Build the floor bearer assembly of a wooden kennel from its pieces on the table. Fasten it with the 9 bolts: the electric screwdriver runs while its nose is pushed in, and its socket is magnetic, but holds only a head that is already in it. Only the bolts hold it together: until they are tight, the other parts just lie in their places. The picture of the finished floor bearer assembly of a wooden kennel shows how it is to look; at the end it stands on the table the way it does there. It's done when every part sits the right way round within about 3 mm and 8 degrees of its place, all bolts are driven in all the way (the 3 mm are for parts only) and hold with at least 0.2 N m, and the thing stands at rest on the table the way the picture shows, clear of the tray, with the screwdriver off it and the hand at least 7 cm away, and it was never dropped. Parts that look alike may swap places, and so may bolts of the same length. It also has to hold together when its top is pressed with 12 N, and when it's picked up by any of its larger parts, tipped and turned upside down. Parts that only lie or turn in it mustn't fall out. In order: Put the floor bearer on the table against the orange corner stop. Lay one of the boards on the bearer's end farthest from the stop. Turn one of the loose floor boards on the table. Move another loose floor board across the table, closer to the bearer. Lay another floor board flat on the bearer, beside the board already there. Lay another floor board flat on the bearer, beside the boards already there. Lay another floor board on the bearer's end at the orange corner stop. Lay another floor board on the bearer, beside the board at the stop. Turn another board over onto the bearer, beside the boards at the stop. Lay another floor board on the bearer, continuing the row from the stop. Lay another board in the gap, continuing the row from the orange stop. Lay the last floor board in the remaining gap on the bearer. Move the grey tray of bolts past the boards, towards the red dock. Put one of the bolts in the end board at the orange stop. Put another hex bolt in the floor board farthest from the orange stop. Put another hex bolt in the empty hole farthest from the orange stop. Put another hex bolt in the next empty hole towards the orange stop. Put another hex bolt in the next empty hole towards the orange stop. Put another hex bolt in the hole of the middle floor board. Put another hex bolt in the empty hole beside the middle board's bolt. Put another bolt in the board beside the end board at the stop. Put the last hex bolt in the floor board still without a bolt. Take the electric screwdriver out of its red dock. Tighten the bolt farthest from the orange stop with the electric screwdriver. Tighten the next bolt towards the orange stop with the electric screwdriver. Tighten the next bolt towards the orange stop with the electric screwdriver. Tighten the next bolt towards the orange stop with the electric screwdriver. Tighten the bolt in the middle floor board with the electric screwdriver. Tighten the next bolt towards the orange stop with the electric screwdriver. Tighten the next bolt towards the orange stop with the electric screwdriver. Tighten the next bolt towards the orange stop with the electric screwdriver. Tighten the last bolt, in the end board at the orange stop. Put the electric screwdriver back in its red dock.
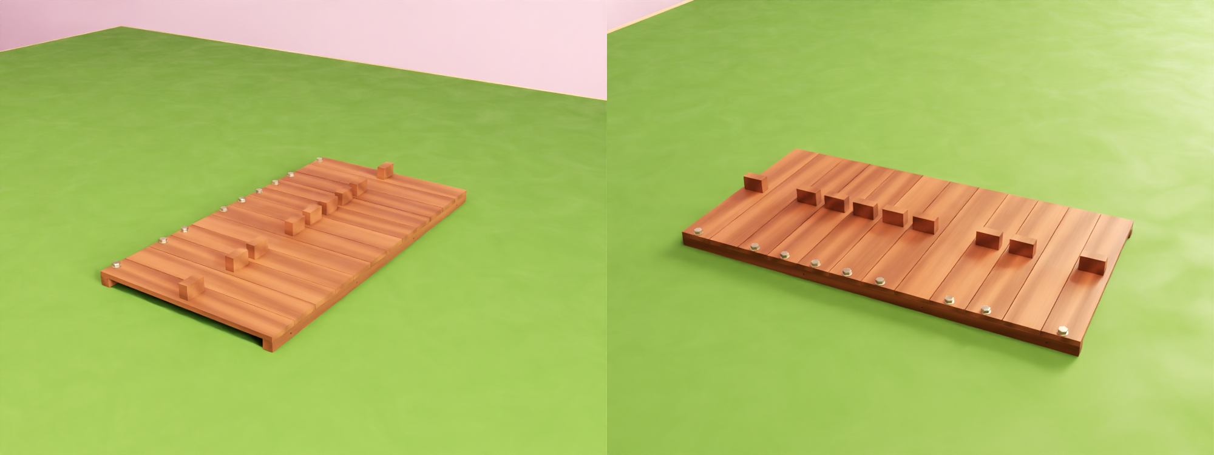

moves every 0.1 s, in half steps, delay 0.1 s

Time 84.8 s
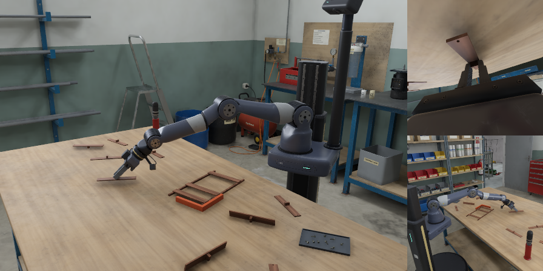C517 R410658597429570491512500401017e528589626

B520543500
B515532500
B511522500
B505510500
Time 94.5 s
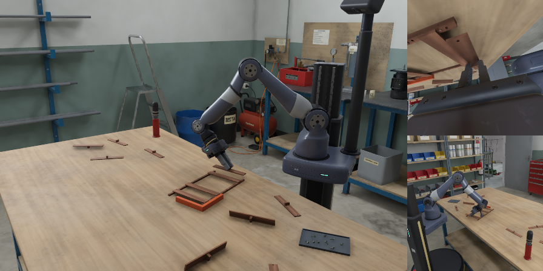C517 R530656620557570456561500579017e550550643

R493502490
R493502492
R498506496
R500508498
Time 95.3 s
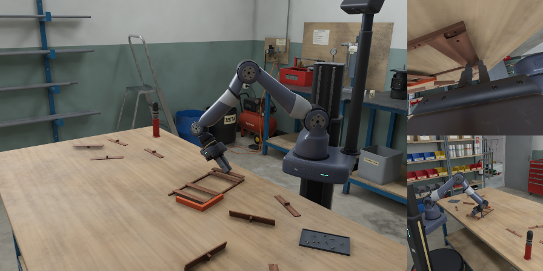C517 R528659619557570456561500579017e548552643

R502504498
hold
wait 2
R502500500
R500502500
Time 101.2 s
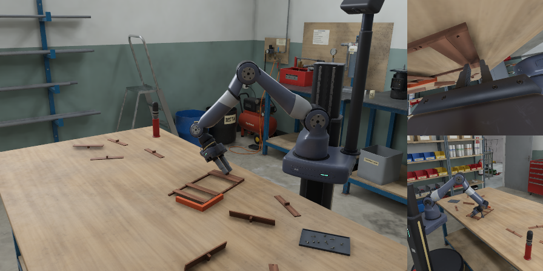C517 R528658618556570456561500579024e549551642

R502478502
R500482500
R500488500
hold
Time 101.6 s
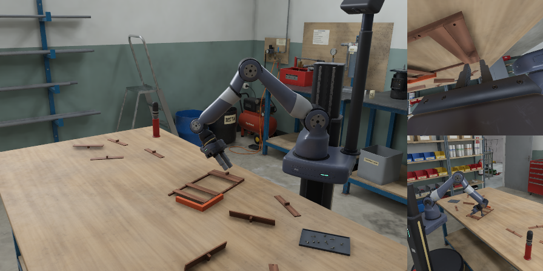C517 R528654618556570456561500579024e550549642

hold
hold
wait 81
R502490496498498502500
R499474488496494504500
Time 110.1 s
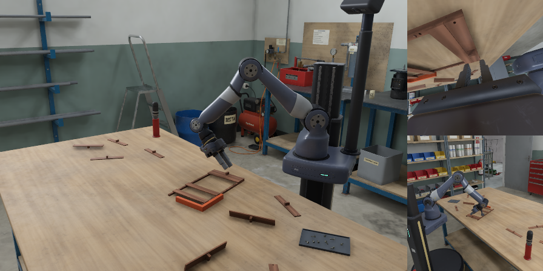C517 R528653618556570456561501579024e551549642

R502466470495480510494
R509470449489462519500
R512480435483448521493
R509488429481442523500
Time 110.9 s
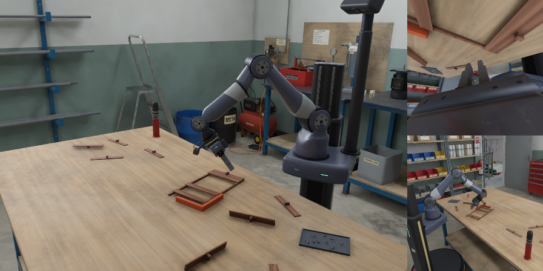C517 R531647593558579481490531595016e557544621

R508498445479438517500
R509498449481438515500
R509500447481436515500
R505500448481438513500
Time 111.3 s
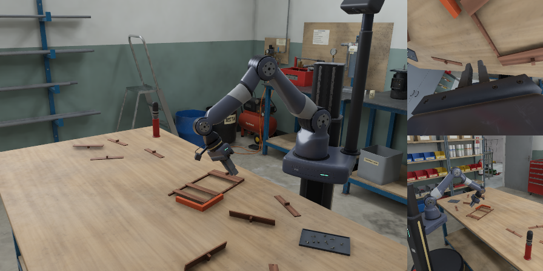C517 R532647581554584495444540572016e560544611

R505500448481438511500
R505500448481436511500
R504498446481436509500
R504498446482436507500
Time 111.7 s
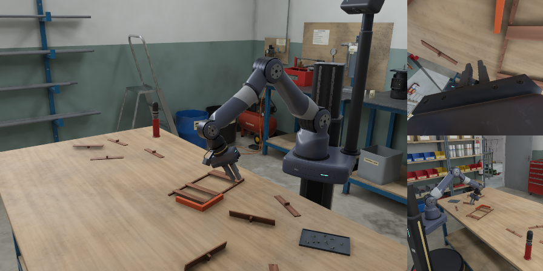C517 R533647569546588507415542531016e564546602

R504498444484436507500
R504500444484436507500
R504500446484436507500
R504496446486434505500
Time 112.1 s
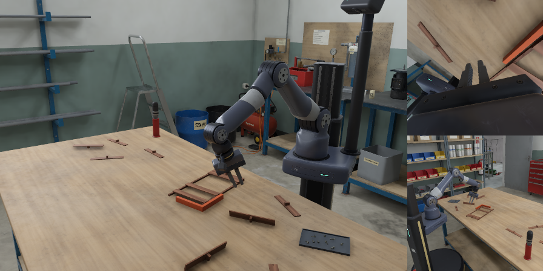C517 R534647557535592517410538481016e568548593

R506496441486434505500
R506500439488434503500
R506502435488434503500
R507506427490434503500
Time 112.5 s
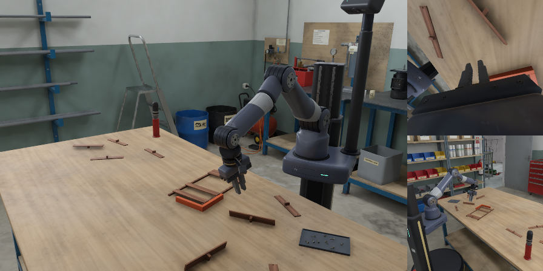C517 R534647543523595523431532436016e572552584

R505514429492440503500
R502526440492448503500
R499532460494466500500
R499530482498484500500
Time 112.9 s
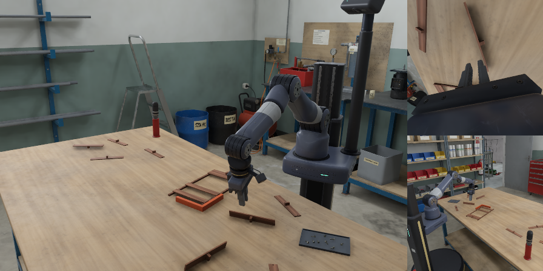C517 R535653530513596525460528413016e575560576

R500524496
hold
hold
R500498502
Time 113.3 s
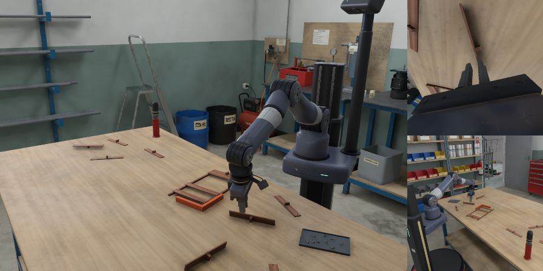C517 R535656529512596525462528412016e574562575

hold
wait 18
R500506502
R500516502
R502520502
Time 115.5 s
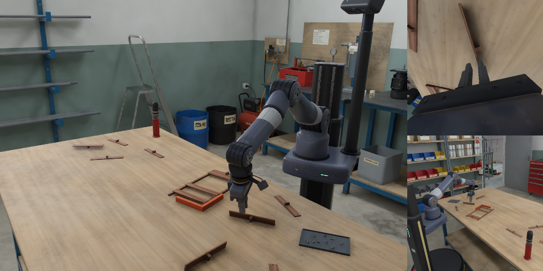C517 R535658529512596525461528412016e574563574

R502518502
R502516502
R502514500
R502510500
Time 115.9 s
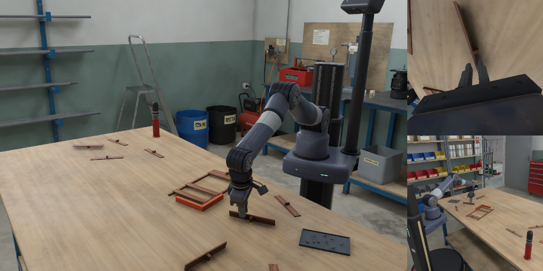C517 R535662529512596525461528412016e574565573

R500508500
R500506502
R500504502
R500502502
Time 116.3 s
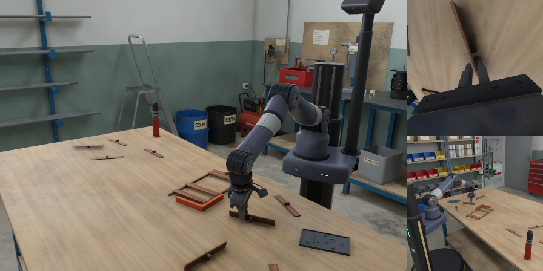C517 R535663529512596525461528412016e573566573

R500502502
R500500502500498500494
hold
hold
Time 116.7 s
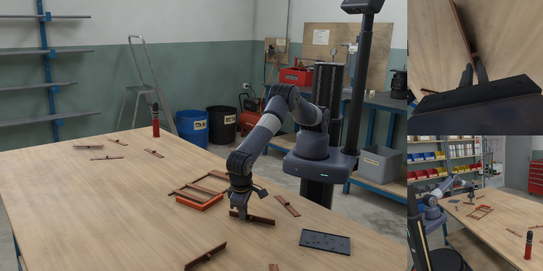C517 R535664529512596525462528412009e573566573

R500498502498502500497
hold
R500498502500500500497
hold
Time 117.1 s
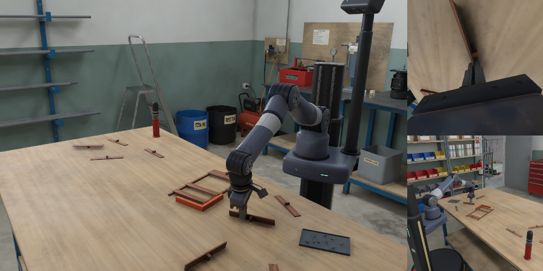C517 R535664529512596525462527412004e573566573

hold
R500500502500500500504
hold
hold
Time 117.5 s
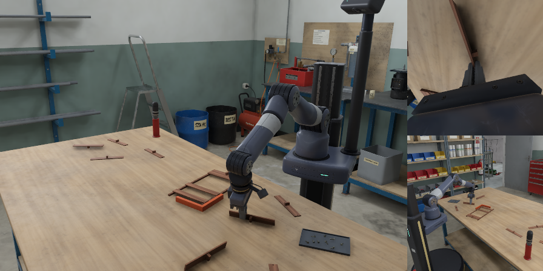C517 R535664529512596525462528412004e573566573

hold
hold
hold
R502498500
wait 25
R500496502
R500480502
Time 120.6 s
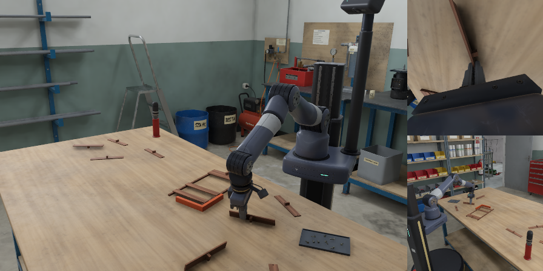C517 R535664529512596525462528412004e573566573

R502460500498506502500
R508450495496526502500
R514452493496548502500
R520460493496560502500
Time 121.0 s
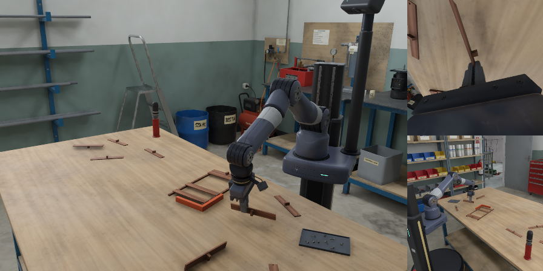C517 R537654528515597520445525420004e575560576

R530468492494564502500
R536478492496566502500
R540488491498566500500
R544498491498568498500
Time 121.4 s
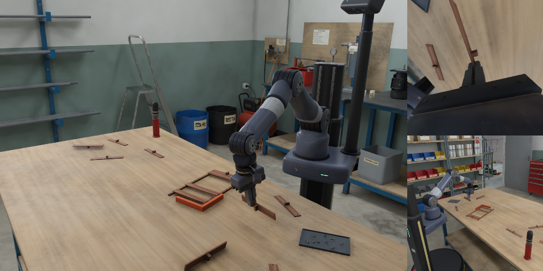C517 R544650526520597509413522456004e578552579

R543504489498568496500
R539514489500566494500
R533524490502564494500
R526532494502556494500
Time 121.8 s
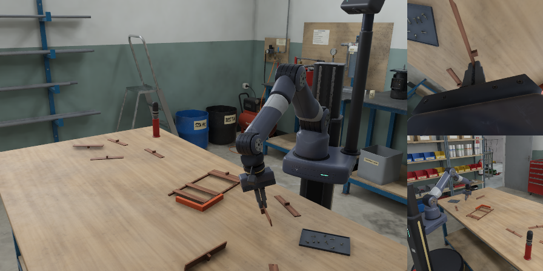C517 R553653523525597498403525504004e580549581

R516534499502546496500
R506534502500528498500
R500530502
R500518502
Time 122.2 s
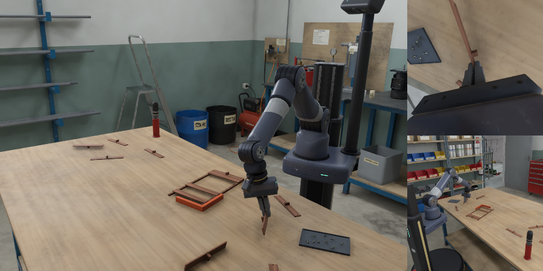C517 R555661523526596493407527526004e579551580

hold
hold
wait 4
R500500500
hold
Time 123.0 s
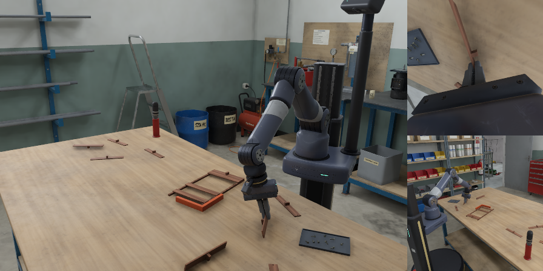C517 R555661523526596493407527526004e579551579

R500502500
R500504500
R500504500
R500502500
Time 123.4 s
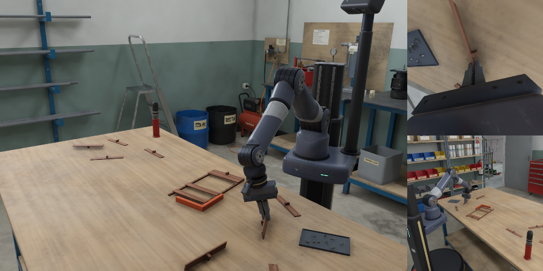C517 R555662522526596493407527526004e578552579

R500502502
R502502502
R500502502
R500502502
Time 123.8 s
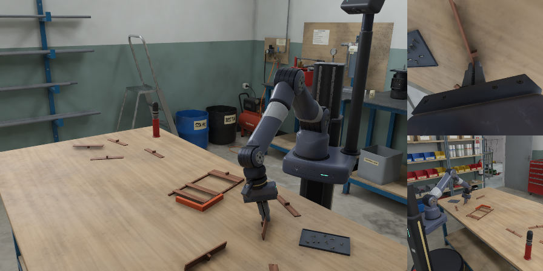C517 R555663522526596493407527526004e578553578

R500502502
R502502502
R502502502
R502504502
R500498502
hold
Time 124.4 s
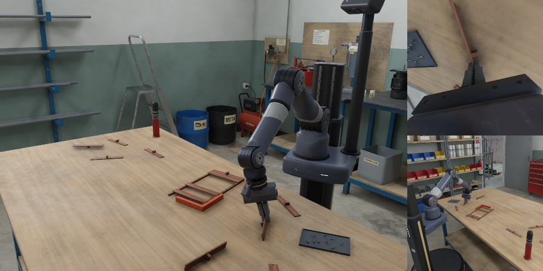C517 R555664522526596492407527526004e578553578

hold
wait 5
R502498502500500500515
R502498502500500500508
hold
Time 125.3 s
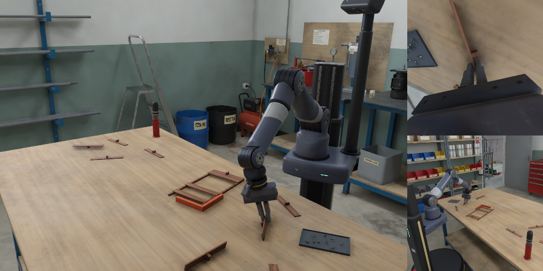C517 R555664522526596493407527526017e578553578

hold
hold
R500496500
R500490500
R500484502
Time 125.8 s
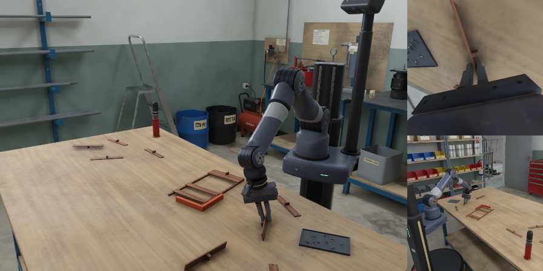C517 R555663522526596493407527526012e578552579

R500480502
R500478502
R500478500
R500480502
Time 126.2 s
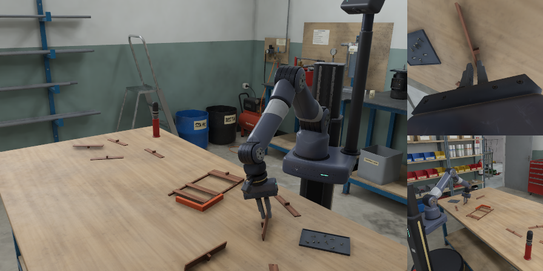C517 R555659522526596493407527526012e579550580

R500486502
hold
R500498502
hold
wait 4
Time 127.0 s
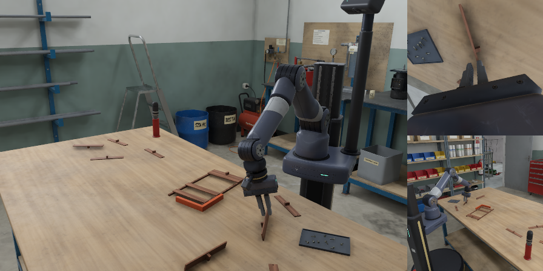C517 R554657522526596493407527526012e580549580

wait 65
R498488500
R494470494500496500500
R483464487496484506504
R471472478493462516500
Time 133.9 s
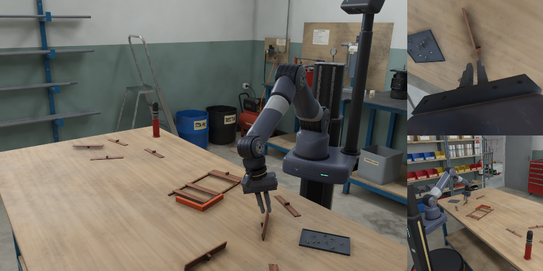C517 R553652521525597493406526520016e580549581

R464484470491446523500
R464492466492438527500
R466496468494438526500
R466496470496436526500
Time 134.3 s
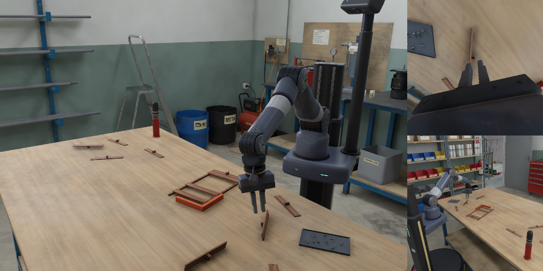C517 R545650514509599495403508476016e581551577

R466496472498436528500
R466496472500436528500
R470496472502436526500
R472496472502436526500
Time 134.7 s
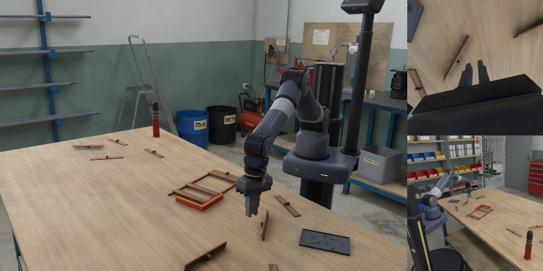C517 R537650507492600495427490433016e583554574

R472496474504438526500
R470496474508436528500
R470496474510436527500
R470496476510438527500
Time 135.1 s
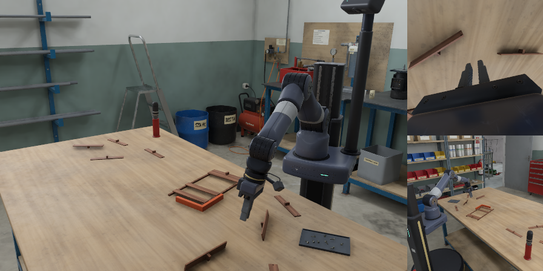C517 R531649501475597492469485406016e584557571

R468498474512438529500
R468498472514440529500
R468496470516442529500
R468496466518440531500
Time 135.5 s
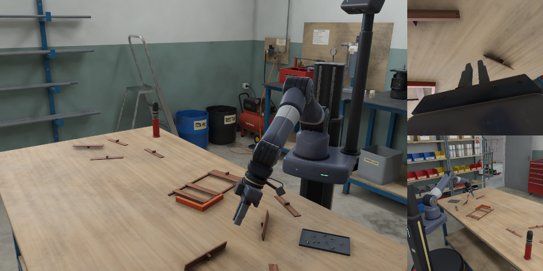C517 R523649494460591487518494402016e585560569

R468498466520442531500
R464502466522444531500
R464506466520448529500
R470510470518454525500
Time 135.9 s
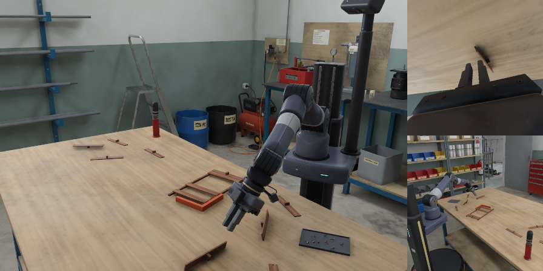C517 R516650486447583481556517419016e584567566

R479516479513468519500
R490522493507486510500
R496520500
R500508502
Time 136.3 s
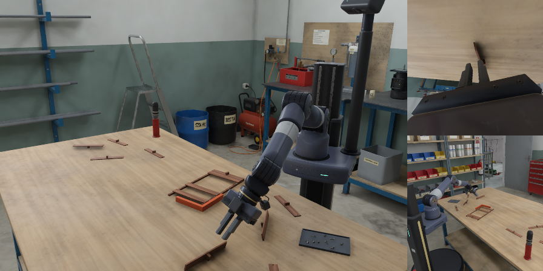C517 R513654483443579478566528430016e583572564

R500502502
hold
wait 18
R500500502
R502508500
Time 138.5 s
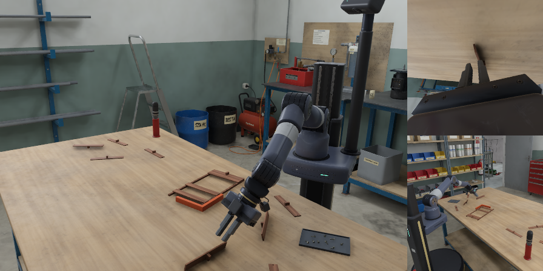C517 R513655483443579478565527430016e583573564

R504516500
R504518502
R502518504
R500516502
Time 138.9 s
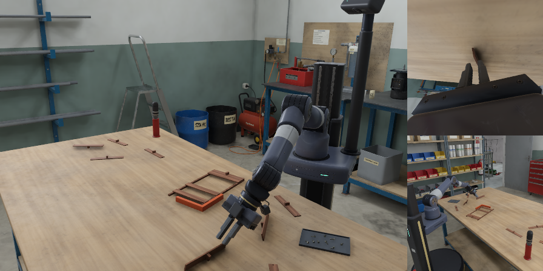C517 R513658483443579478565527429016e583575563

R500512500
R500508500
R500506500
R498504500
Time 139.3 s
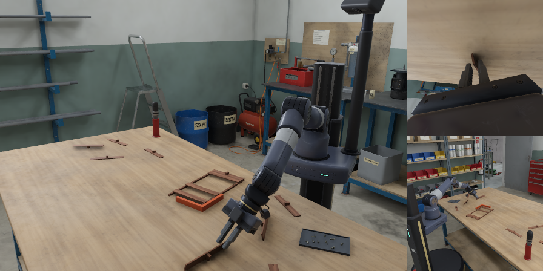C517 R513661483443579478565527430016e583577562

R498502502
hold
R500500502500498500494
hold
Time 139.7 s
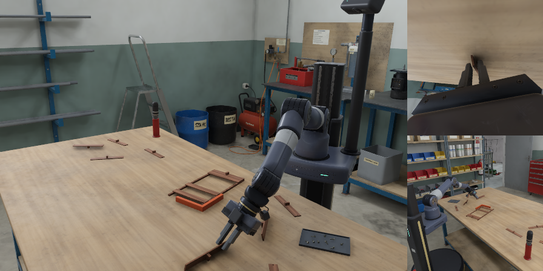C517 R513662483443579478566527430016e582577562

hold
R500498502498500500497
hold
R500498502500500500497
